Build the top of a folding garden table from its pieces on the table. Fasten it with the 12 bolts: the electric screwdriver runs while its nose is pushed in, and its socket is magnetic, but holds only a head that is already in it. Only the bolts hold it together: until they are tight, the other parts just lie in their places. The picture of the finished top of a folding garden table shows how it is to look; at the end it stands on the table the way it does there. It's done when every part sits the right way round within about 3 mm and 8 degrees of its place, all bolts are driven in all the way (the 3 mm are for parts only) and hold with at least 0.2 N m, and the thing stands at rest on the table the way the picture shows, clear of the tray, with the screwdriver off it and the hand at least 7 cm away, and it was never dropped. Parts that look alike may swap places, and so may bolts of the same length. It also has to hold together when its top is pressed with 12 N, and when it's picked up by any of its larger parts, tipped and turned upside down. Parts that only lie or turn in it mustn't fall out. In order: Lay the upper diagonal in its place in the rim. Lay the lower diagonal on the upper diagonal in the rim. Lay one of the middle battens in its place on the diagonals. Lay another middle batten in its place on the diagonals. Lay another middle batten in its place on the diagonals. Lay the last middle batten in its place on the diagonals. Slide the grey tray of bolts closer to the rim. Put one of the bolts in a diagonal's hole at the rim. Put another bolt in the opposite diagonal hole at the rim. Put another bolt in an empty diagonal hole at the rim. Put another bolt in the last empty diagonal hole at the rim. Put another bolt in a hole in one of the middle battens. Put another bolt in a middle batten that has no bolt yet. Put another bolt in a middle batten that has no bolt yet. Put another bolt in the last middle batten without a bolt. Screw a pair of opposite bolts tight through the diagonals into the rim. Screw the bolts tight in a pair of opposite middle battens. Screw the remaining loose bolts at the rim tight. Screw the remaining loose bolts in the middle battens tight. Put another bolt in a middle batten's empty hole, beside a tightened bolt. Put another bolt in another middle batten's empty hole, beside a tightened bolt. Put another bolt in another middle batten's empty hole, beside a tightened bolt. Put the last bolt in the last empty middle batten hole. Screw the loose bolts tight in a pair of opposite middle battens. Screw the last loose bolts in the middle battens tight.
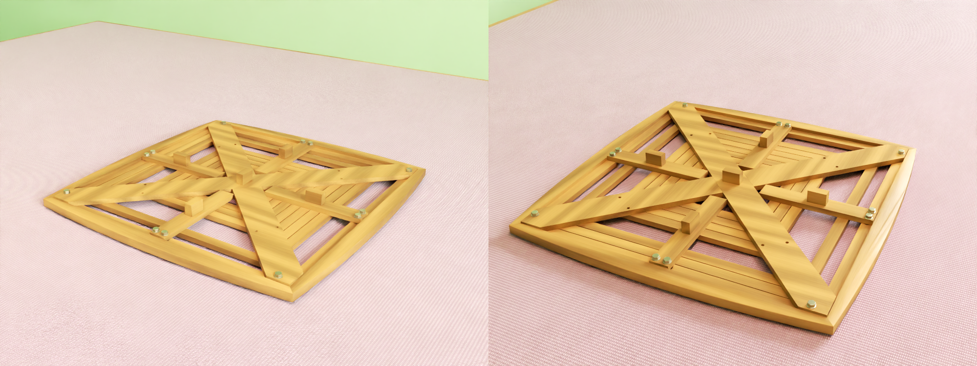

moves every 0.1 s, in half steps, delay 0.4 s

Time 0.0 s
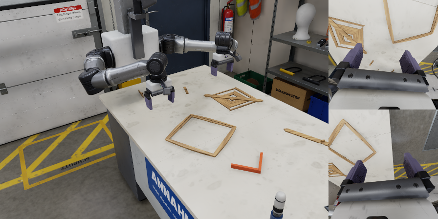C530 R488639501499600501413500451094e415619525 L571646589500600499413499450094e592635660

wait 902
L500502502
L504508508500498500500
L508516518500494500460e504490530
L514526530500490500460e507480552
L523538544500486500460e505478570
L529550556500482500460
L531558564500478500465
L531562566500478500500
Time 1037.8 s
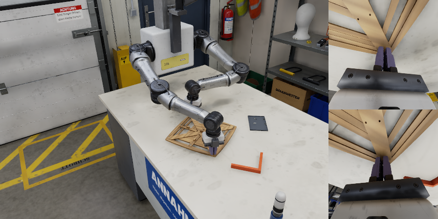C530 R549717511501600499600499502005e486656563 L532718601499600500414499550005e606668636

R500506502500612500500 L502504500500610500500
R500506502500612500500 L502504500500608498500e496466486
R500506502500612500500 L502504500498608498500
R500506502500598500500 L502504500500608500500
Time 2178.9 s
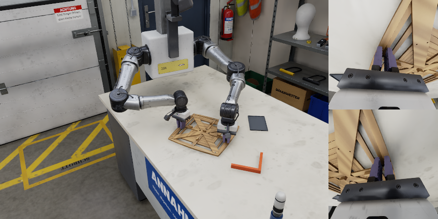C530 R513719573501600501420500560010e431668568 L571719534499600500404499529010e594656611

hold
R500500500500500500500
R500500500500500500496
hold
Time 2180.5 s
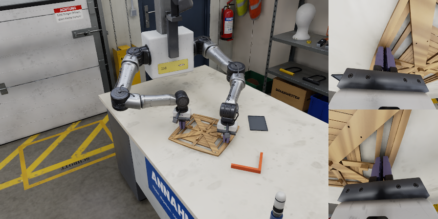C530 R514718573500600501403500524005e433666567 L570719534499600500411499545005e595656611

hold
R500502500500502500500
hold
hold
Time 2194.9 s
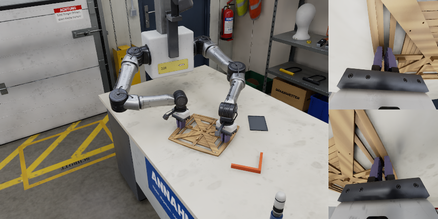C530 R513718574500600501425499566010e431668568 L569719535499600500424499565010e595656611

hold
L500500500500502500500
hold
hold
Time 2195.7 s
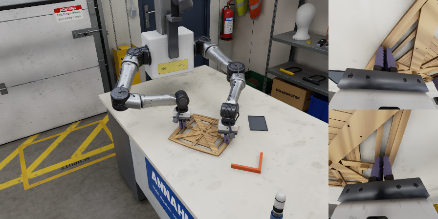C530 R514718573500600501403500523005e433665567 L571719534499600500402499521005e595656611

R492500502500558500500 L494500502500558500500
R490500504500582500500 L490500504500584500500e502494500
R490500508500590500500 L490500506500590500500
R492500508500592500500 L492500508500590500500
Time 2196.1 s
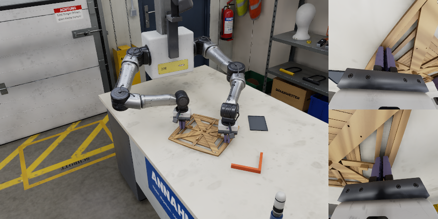C530 R514718573500600501403500523005e433665567 L571719534499600500402499521005e595656611

R492500510500590500500 L494500510500590500500
R494500508500570500500 L496500508500570500500
R498500504502534500500 L498500504500534500500e502494500
R500500502502508500515 L500500500500508500514
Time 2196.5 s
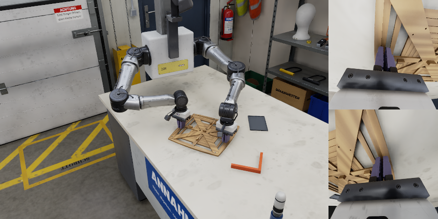C530 R513718574501600501429500570005e431669568 L569719535499600500428499569005e595656611

R500500500500500500505 L500500500500500500505
hold
hold
hold
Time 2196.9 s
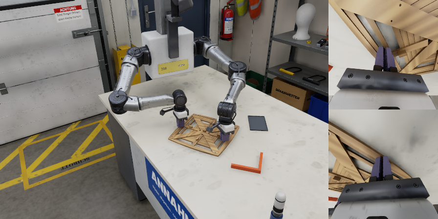C530 R512718575501600501471499596005e430672570 L567719536499600501470499595005e597656612

hold
hold
hold
R502500498500478500500 L502500498500480500500
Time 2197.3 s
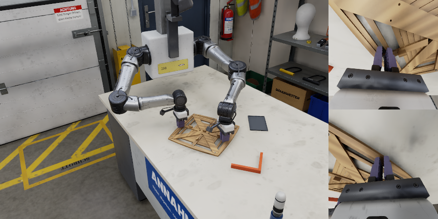C530 R512718575501600501471499596010e430672570 L567719536499600501470499595010e597655612

R504500494500442500500 L504500492500444500500
R506500490500420500500 L506500490500418500500
R508498490500412500500 L506498490500412500500e492498496
R510498492500410500506 L508498492500412500506
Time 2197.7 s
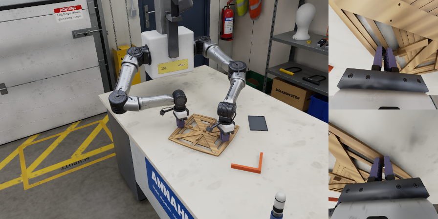C530 R512718575501600501471499596010e430672570 L567719536499600501470499595010e597655612

R510500496500410500500 L510500494500410500500
R510500498500412500500 L512502498500410500500
R512500498500412500500 L512500500500412500500e502498502
R510500498500432500500 L510500500500432500500
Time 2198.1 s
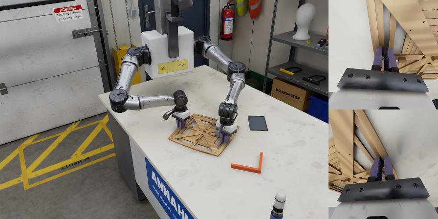C530 R513718574501600501426500567010e431668568 L569719535499600500425499567010e595656611

R504500498500468500500 L504500498500468500500
R500500500500492500500
hold
hold
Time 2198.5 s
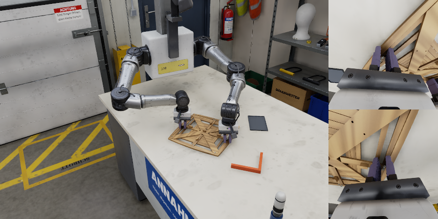C530 R515718573500600502400500506016e434665567 L572719534499600500400499505016e595656611

hold
hold
hold
hold
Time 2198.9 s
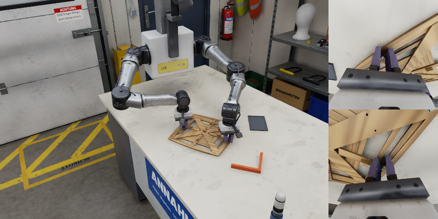C530 R515718573500600502400500491016e435664567 L573719534499600500400499490016e594656611

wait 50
R498500500500510500500 L498500500500510500494
R496500500500528500500 L496500500500526500500
R494500500500540500494 L494500500498528500490
R492500500500542500500 L496500500498516500500
R494500500500532500490 L500500500
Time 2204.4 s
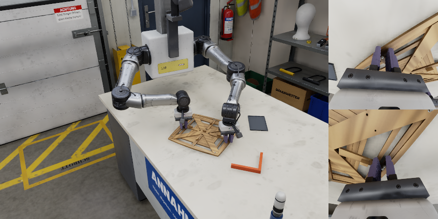C530 R515718573500600501400500491016e435664567 L573719534499600500400499491016e594656611

R498500500500516500500
hold
hold
L498500500500524500500
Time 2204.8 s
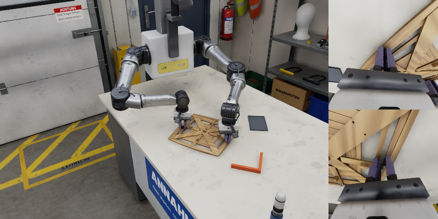C530 R514718573500600502402500517015e433665567 L572719534499600499400499507005e595656611

L492500502500566500500
R498500502500520500500 L490500504502594500500e500494498
R492500504500556500500e492506500 L488500506502602500500
R490500506500580500500 L490500508500604500500
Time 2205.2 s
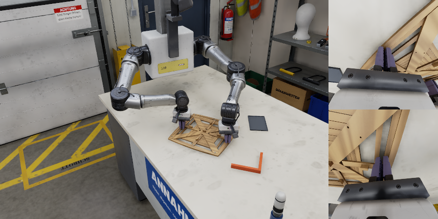C530 R514718573500600502403500525005e433665567 L572719534499600499400499507005e595656611

R490500508500588500500 L494500512500604500500
R492502508500590500500 L496500510500580500500
R492500510500590500500 L500500504500538500500
R494500508500570500500 L500500500500510500514
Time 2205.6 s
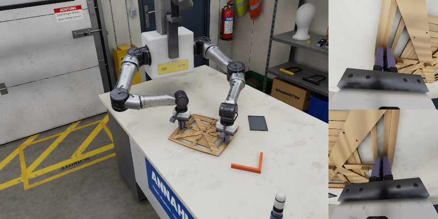C530 R514718573500600501410500543005e432666567 L569719534499600500423499564005e595656611

R498500504500534502500 L502500500500500500505
hold
L500500500500500500500
R500500500500500500514
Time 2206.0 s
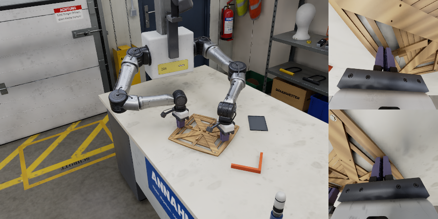C530 R512718575501600501457500590005e430670569 L567719536499600501469499595005e596656612

R500500500500500500505
hold
hold
hold
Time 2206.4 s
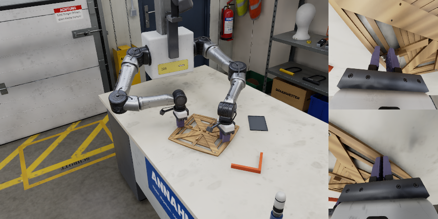C530 R512718575501600501471500596005e430671569 L567719536499600501470499595017e597656612

hold
L502500498500480500500e496494498
L504500492500442500500
R502500496500478500500 L506500490500416500500
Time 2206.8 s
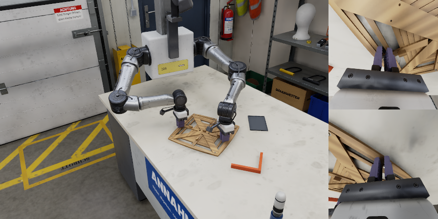C530 R512718575501600501471500596010e430671569 L567719536499600501470499595010e597656612

R504502494500442500500 L506500492500410500500
R506500492500418500500 L508498492500410500500e496496496
R508500490500410500500 L510500494500410500500
R510498490500408500500 L510498496500430500500
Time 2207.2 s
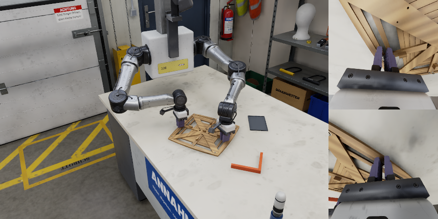C530 R512718575501600501469500595010e430670569 L568719535499600501444499583010e595656611

R512498494502408500500 L504500500500466500500
R508500498502428500500 L500502500500492500496
R504500500500466500500 L500500500500500500500
hold
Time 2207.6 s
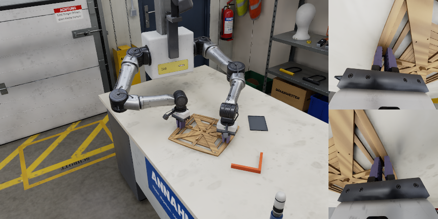C530 R513719574500600501425500566010e431668568 L570719534499600500407499536010e595656611

hold
R500500500500502500496
hold
hold
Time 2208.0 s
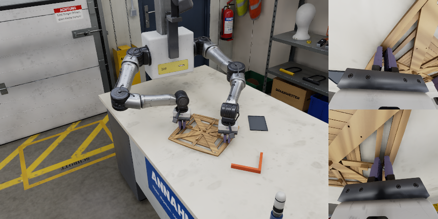C530 R514718573500600502402500522010e433665567 L571719534499600500402499521006e595656611

hold
hold
hold
L498500500500518500500
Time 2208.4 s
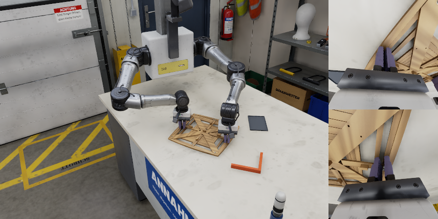C530 R514718573500600501403499523008e433665567 L571719534499600500402499521005e595656611

L494500502500550500500
R498500500500518500500 L492500504500574500500
R494500502500550500500 L492500506500580500500e502494500
R492502504500572500500 L494500504500560500500
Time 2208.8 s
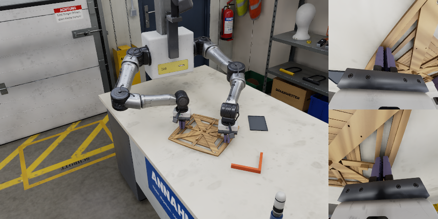C530 R514718573500600501403500523005e433665567 L571719534499600500402499521005e595656611

R492502506500578500500 L498500502500528500500
R494500504500562500500 L500500500500508500514
R496500502500530500500 L500500500500500500505
hold
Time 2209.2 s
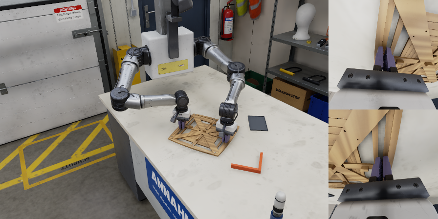C530 R514718573500600501408500540005e432666567 L569719535499600500424499564005e595656611

R500500500
R500500500500500500514
R500500500500500500505
hold
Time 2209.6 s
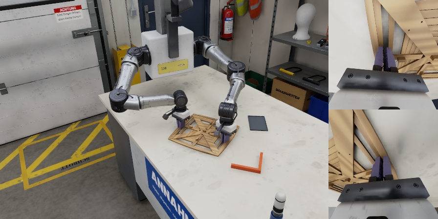C530 R513718574501600501433500574005e431668569 L568719535499600500432499573016e595655611

hold
hold
hold
L502500498500482500500
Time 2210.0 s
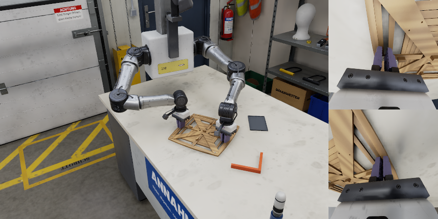C530 R513718574501600501433500575005e431668569 L568719535499600500432499573010e595656611

L506500496500450500500
R502500498500480500500 L508500496500428500506
R506500496500448500500 L510500496500420500500
R510500496500428500506 L510500496500418500500e500496498
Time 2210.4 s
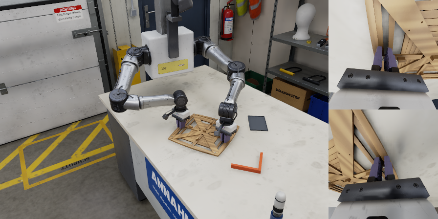C530 R513718574501600501433500574010e431668569 L568719535499600500432499573010e595656611

R510500496500420500500 L510500496500418500500
R510498496500420500500 L510498498500438500500
R510498498500420500500 L504500502500472500500
R508500500500438500500
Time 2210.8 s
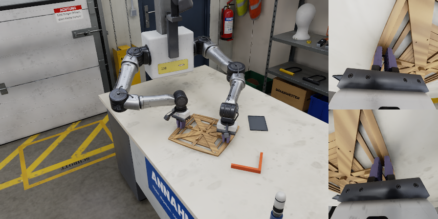C530 R513718574501600501421500561010e431667568 L570719534499600500406499534010e595656611

R502500500500470500500 L500500500500500500500
R500500500
hold
hold
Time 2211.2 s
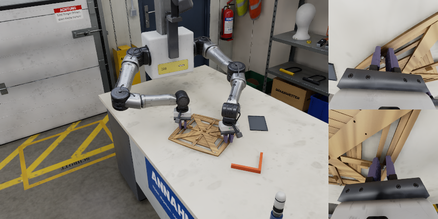C530 R515718573500600501400500504016e434665567 L572719534499600499400499490016e595656611

hold
hold
hold
hold
hold
